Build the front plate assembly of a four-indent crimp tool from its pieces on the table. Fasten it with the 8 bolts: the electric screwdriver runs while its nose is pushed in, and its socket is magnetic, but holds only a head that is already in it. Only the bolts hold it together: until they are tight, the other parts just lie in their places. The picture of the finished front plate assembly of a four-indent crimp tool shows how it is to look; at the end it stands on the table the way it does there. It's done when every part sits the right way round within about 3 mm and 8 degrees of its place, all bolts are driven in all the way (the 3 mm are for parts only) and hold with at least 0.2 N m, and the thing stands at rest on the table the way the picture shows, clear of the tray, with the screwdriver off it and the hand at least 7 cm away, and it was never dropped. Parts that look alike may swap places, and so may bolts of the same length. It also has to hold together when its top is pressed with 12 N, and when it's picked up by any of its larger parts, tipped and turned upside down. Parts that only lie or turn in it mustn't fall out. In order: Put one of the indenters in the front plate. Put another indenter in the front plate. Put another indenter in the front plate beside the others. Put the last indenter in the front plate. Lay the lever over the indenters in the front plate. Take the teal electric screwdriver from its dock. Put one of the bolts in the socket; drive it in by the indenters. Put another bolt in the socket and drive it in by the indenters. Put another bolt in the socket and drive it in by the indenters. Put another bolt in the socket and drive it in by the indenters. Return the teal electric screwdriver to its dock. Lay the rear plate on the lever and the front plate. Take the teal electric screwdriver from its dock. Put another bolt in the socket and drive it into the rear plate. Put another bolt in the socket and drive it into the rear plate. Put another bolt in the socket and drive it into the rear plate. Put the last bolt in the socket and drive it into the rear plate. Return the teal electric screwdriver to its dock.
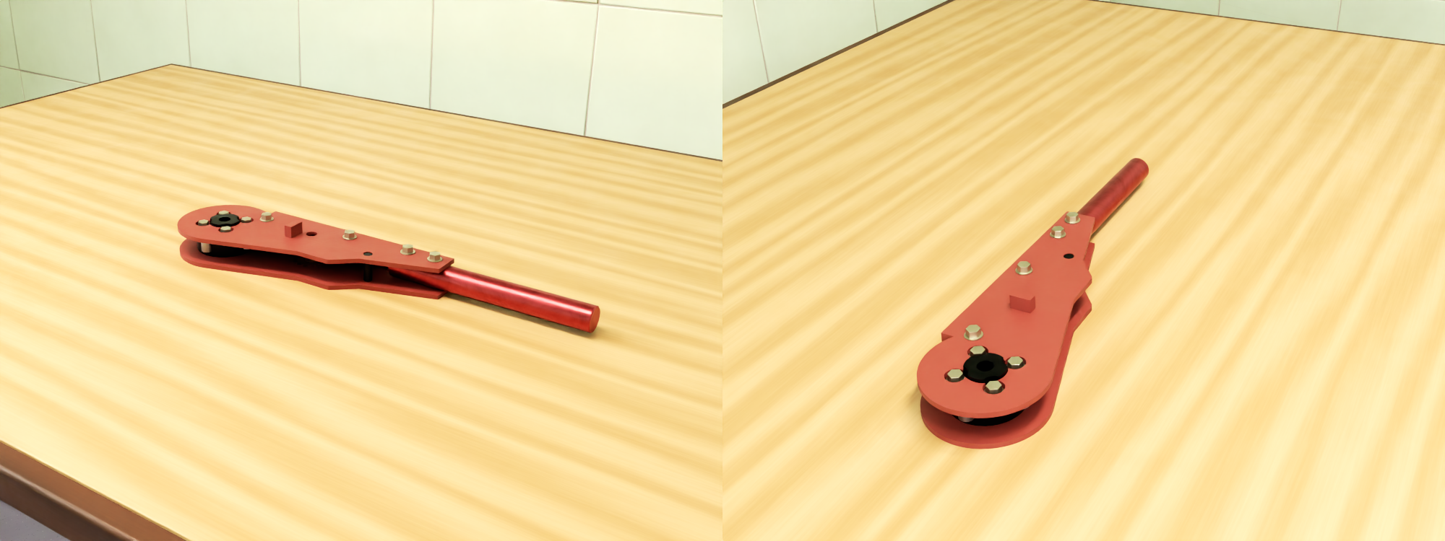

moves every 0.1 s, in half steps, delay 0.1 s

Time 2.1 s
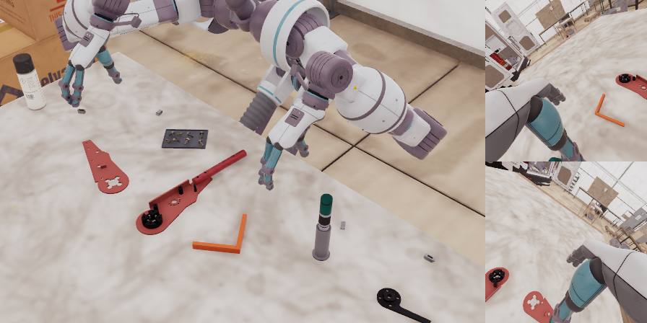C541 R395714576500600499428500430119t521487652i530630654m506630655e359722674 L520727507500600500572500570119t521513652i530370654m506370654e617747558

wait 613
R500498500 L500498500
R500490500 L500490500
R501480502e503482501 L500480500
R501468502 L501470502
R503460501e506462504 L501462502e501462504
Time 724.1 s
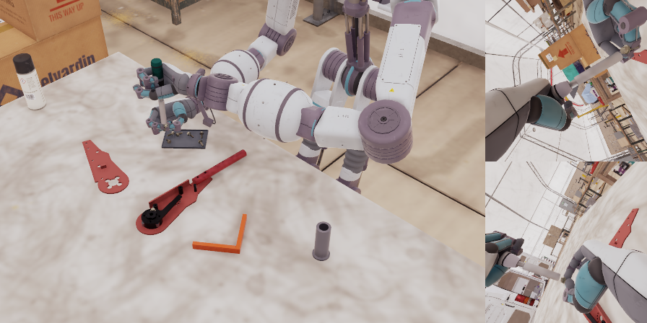C541 R437753578501489401401512498000t519550633i528566636m508554585e528761725 L420709570404499473527509404000t547423628i530449580m508450580e575698500

Rt504504498i501495497
Rt504503499i501496498m500500501 Li500491495
Rm500500502
hold
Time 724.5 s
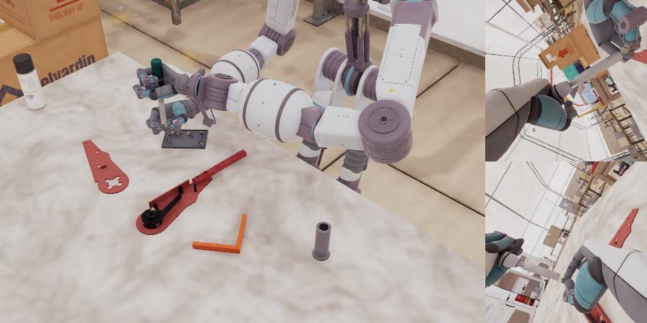C541 R437753578501489401401512498000t520549633i528566636m508554586e528761725 L420709570404499473527509404000t547423628i530449580m507450580e575698500

Rt503505498m500500502 Lm501500499
Ri501495497
hold
Rt502506497i501494496m500500499 Li502492494
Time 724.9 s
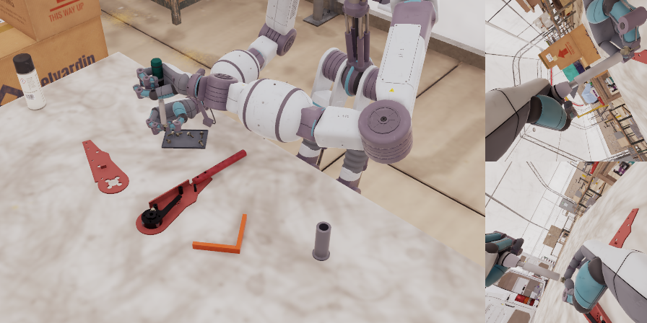C541 R437753578501489401401512498000t521549633i528567636m508554588e528761725 L420709570404499473527509404000t547423628i529449580m508450580e575698500

Rt502507497
Ri501493496
Ri501492495m500500499
Rt502508496 Lm500499499
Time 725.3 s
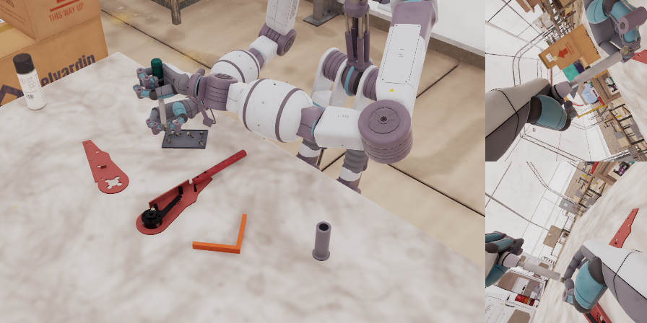C541 R437753578501489401401512498000t520549633i528566636m508554587e528761725 L420709570404499473527509404000t547423628i530449580m508450580e575698500

Ri502491495m500500499
Rt502509496i502491494m500500499
Ri502490494
Rt502508496i501492495m500500499
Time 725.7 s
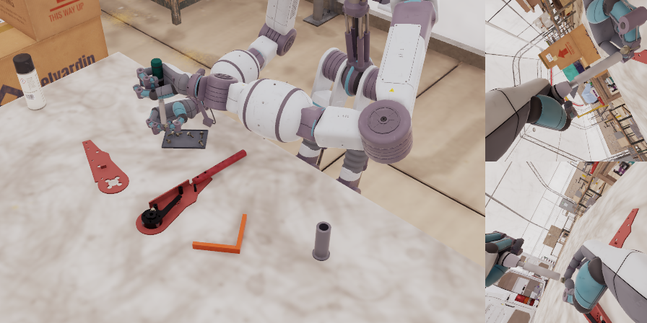C541 R437753578501489401401512498000t519549633i528566636m508554586e528761725 L420709570404499473527509404000t547423628i530449580m508450580e575698500

Rt503505498i501494497
Rt504504499i501497498m500500501
Rm500500502
hold
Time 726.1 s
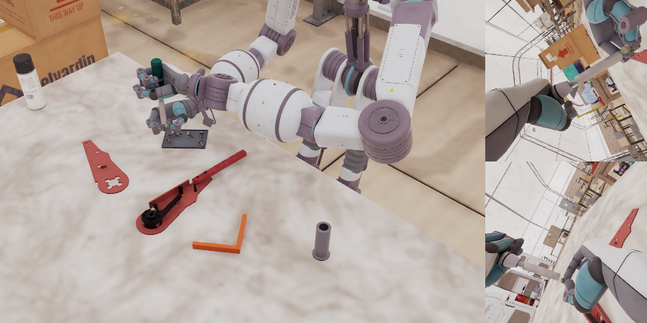C541 R437753578501489401401512498000t520549633i528566636m509554586e528761725 L420709570404499473527509404000t547423628i530449580m508450580e575698500

Rt503504498m500500502
Ri500495497
Rt502505498
Rt502506497i501494496m500500499 Li500492494m499500499
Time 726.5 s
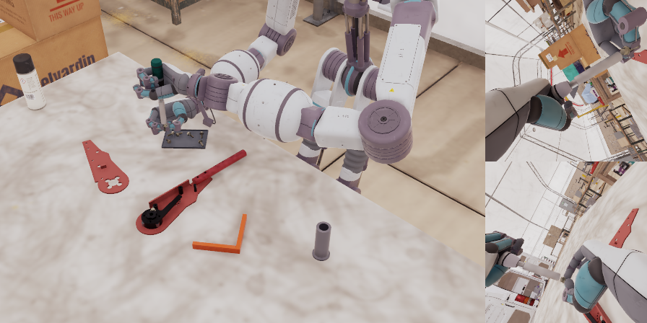C541 R437753578501489401401512498000t521549634i528567636m508554588e528761725 L420709570404499473527509404000t547423628i530449580m508450580e575698500

Ri501493496
hold
Rt502507496i502492495m500500499
hold
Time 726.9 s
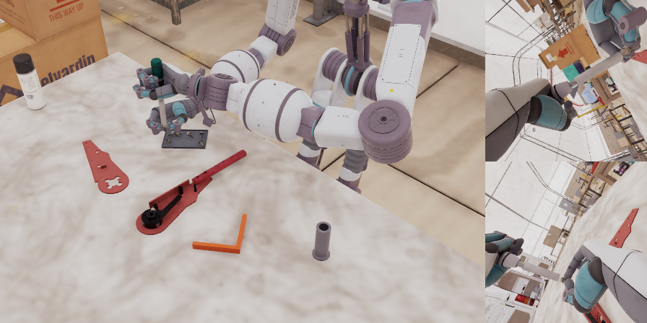C541 R437753578501489401401512498000t520549633i527567636m509554587e528761725 L420709570404499473527509404000t547423628i529449580m507450580e575698500

Rt502508496i502491495m500500499
Li502492494
Rt501509496i501491495m500500499 Lm501499499
Rt503506497i501494496
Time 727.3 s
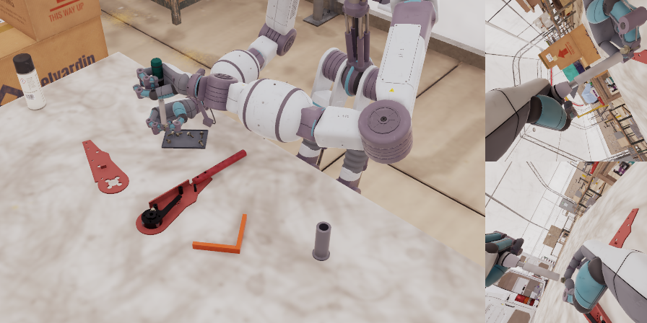C541 R437753578501489401401512498000t520549633i528566635m509554586e528761725 L420709570404499473527509404000t547423628i529449580m507450580e575698500

Rt503504499i500497498
Rm500500501
Rm500500502
hold
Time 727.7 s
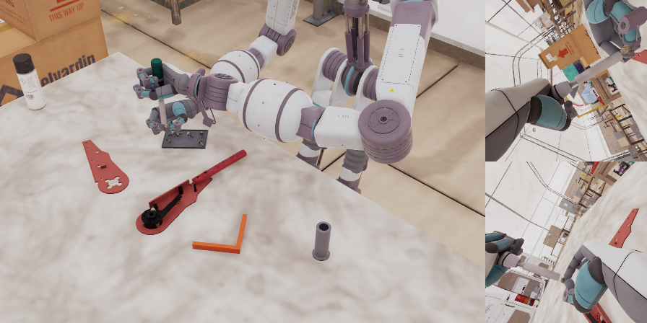C541 R437753578501489401401512498000t520549633i527567636m509554586e528761725 L420709570404499473527509404000t547423628i530449580m508450580e575698500

Rt503504498i501495497m500500502 Lm500500499
Rt503505498i501494497m500500501
hold
Rt502506497i501493496m500500499
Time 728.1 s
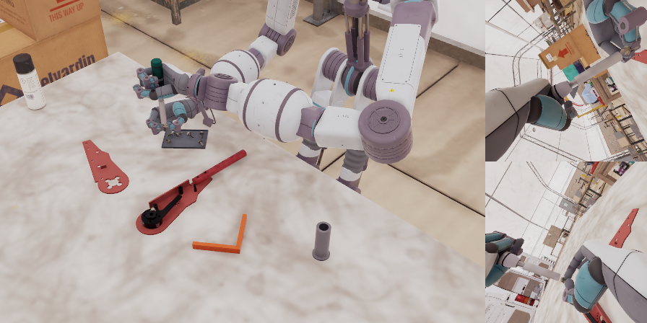C541 R437753578501489401401512498000t520549633i527567636m509554588e528761725 L420709570404499473527509404000t547423628i530449580m508450580e575698500

hold
Ri502492495
Rt502507496m500500499 Li500492494
Rt502508496i502491495
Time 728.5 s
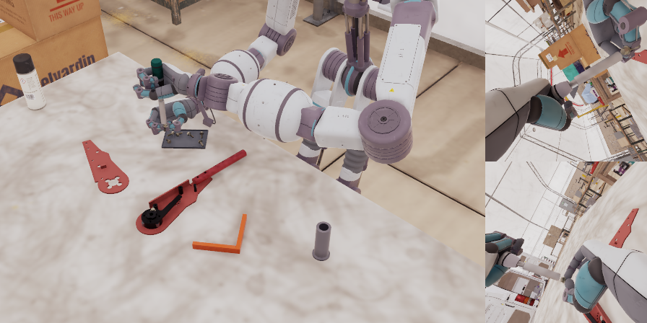C541 R437753578501489401401512498000t520549633i528567636m509554587e528761725 L420709570404499473527509404000t547423628i530449580m508450580e575698500

Rm500500499
Rt503506497i501493496
Rt503504499i500496498
Rm500500501
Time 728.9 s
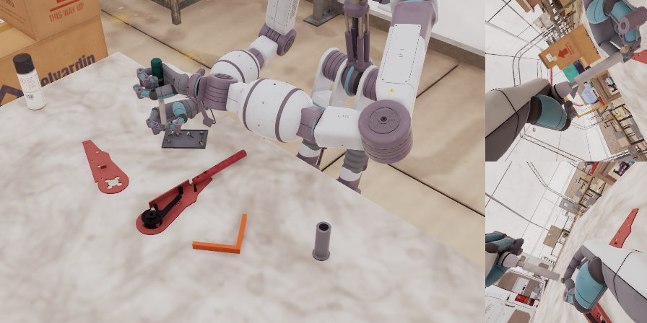C541 R437753578501489401401512498000t520550633i528566636m509554586e528761725 L420709570404499473527509404000t547423628i529449580m508450580e575698500

hold
Rm500500502
Rt503504498 Li502492494
Rt503505497i501495496 Lm499499499
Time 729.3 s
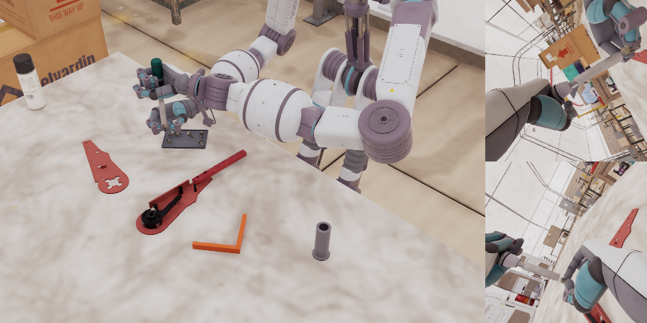C541 R437753578501489401401512498000t520549634i528567636m509554587e528761725 L420709570404499473527509404000t547423628i529449580m508450580e575698500

Ri501494496
Rt502506497m500500499
Rt502507497i501493496
hold
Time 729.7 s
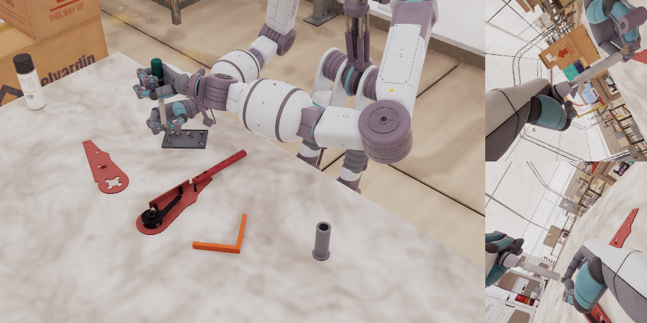C541 R437753578501489401401512498000t520549633i528567636m509554587e528761725 L420709570404499473527509404000t547423628i530449580m507450580e575698500

Ri502492495m500500499 Lm501500499
Rt502508496
Ri502491495m500501499
Rm500501499
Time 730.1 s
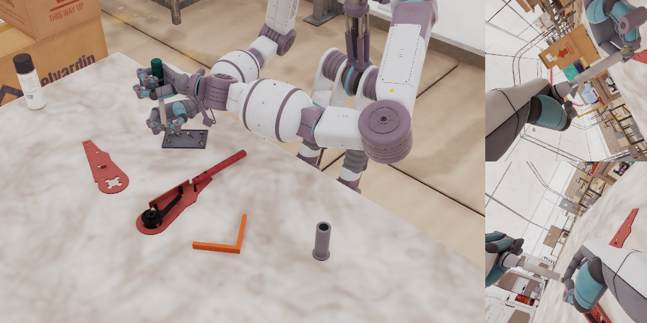C541 R437753578501489401401512498000t520549633i528566635m509554586e528761725 L420709570404499473527509404000t547423628i530449580m508450580e575698500

Rt503506498i500495497m500500499
Rt504504498i500497498m500500501
Li500491495
Rm500500502 Lm500499499
